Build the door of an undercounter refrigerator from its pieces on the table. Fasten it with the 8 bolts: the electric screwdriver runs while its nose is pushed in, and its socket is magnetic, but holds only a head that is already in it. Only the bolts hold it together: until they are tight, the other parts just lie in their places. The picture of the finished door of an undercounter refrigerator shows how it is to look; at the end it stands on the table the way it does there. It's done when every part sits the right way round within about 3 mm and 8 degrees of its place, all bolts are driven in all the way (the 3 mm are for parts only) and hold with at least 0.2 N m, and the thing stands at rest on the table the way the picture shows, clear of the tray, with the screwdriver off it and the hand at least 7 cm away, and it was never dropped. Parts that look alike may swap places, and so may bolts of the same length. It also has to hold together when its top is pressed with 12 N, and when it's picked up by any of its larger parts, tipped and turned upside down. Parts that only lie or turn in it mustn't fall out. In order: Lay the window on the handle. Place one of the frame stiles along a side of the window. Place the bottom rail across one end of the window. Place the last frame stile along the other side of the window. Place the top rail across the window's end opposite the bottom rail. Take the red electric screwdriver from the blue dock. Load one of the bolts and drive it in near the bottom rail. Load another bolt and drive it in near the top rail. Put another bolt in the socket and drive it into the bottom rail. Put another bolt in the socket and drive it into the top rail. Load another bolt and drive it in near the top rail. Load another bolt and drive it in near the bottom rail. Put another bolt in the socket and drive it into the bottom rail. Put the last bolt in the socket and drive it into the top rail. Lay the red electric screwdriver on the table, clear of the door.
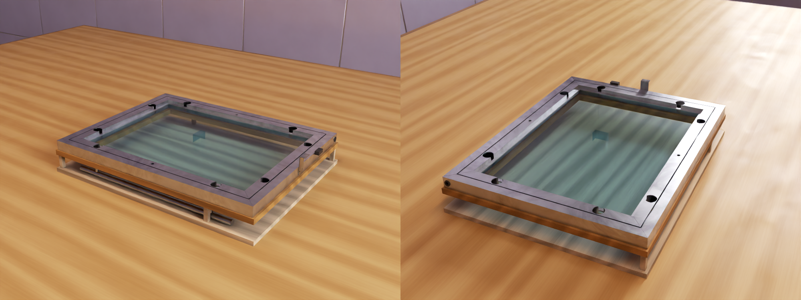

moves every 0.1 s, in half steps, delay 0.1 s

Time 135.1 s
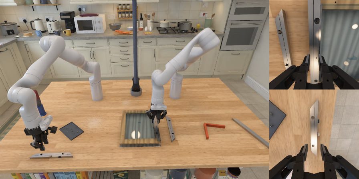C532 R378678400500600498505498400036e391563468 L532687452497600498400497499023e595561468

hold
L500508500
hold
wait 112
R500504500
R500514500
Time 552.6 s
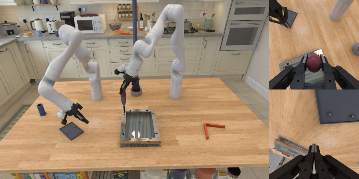C532 R419682448548587513447517583000e419552473 L478641475460590515533499594034e558533515

R486504492519544520500
R486504492516544522500
R486502492515546521500
R488502492515546521500
R486502492513546521500
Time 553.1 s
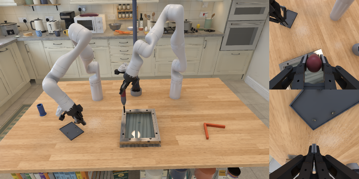C532 R415683446536593510485495599000e431552475 L478641475460590515533499594034e558533515

R486504492511546520500
R486504492511548520500e551508503
R486504492509550519500
R486504492507550519500
R483506493505550518500
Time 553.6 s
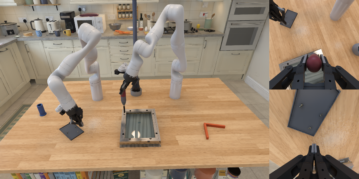C532 R411683444522597506531487594000e443553476 L478641475460590515533499594034e558533515

R486506492505550518500
R486506492503550518500e566530497
R486510492501550517500
R488516492502546515500
R488518492500536513500
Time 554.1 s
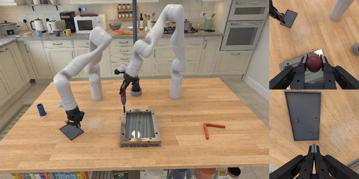C532 R407685442508600502571493570000e458560476 L478641475460590515533499594034e558533515

R491520495501526511500e521520494
R494520498500514506500
R500516500
hold
R500502500500500500500
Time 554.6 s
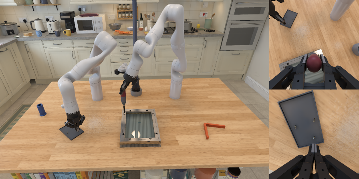C532 R406690442503600502582497558000e460563474 L478641475460590515533499594034e558533515

hold
hold
hold
hold
hold
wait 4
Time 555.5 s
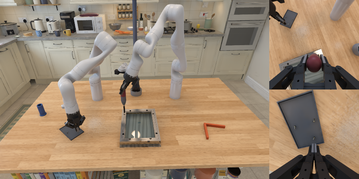C532 R406690442503600502582497558000e460564474 L478641475460590515533499594034e558533515

hold
hold
hold
hold
hold
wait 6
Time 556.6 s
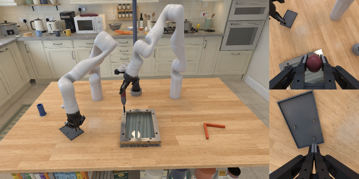C532 R406690442503600502582497558000e460563474 L478641475460590515533499594034e558533515

hold
hold
hold
hold
hold
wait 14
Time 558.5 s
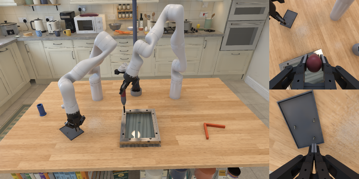C532 R406690442503600502582497558000e460563474 L478641475460590515533499594034e558533515

hold
hold
hold
hold
hold
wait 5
